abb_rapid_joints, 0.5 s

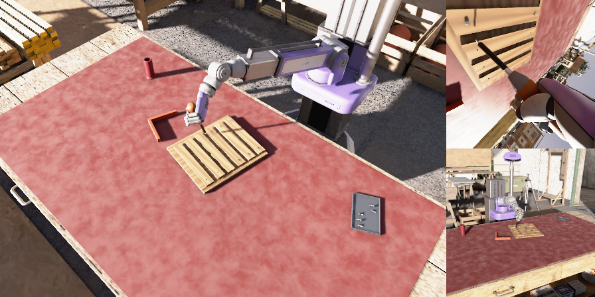R joints 17 104 132 21 -49 -122, 807 -200 160, 74 -58 -34, 43 80 -42, 0, tips 36 66 101, 19 31 73, 5 29 74, -8 26 69, -20 27 69. Torso joints 400. Base. Camera 1391 502 1092, -48 -41 -77, -64 77 0
MoveAbsJ [16.8,104.1,132.2,20.7,-49.1,-122.1], vmax, fine, tool0;
g_MoveTo 0.0;
Set_thumb [36.2,65.7,101.0];
Set_index [19.0,31.4,73.5];
Set_middle [5.5,28.8,73.9];
Set_ring [-8.3,25.9,68.8];
Set_little [-20.0,27.3,68.7];
Set_torso [400.0];
Set_base [0.0,0.0,0.0];

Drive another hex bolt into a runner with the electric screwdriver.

MoveAbsJ [17.2,103.3,148.8,21.3,-48.8,-122.8], vmax, fine, tool0;
Set_thumb [34.2,68.7,100.0];
Set_index [19.4,30.4,62.5];
Set_middle [5.5,28.7,71.1];
Set_ring [-9.3,28.9,52.9];
Set_little [-17.0,27.2,52.7];
Set_base [0.1,0.1,0.0];
